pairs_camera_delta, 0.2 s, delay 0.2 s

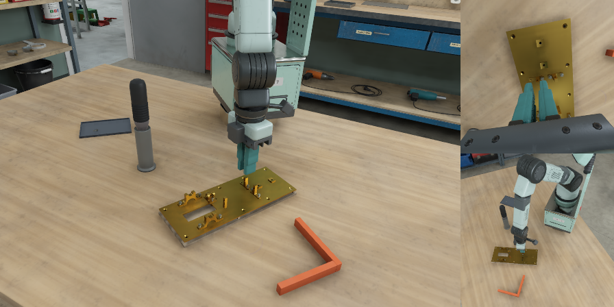R 37 28 771, -3 85 53, 58 45 -68, 12. Camera 506, 4 -85 -53

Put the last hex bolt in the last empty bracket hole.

position x=+1 y=-48 z=-31 rotation rx=+0.1 ry=+0.1 rz=+0.0
